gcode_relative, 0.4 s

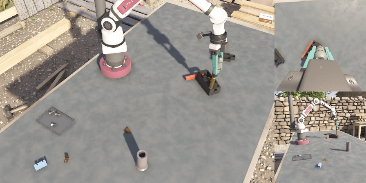R 439 -281 165, 15 -21 -97, -81 -58 0, 30. Camera -66 -1007 880, 13 67 -73, 98 -18 0

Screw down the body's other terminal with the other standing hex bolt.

G91 G1 X0.0 Y0.0 Z0.0 A0.0 B0.0 C0.0 S0.0
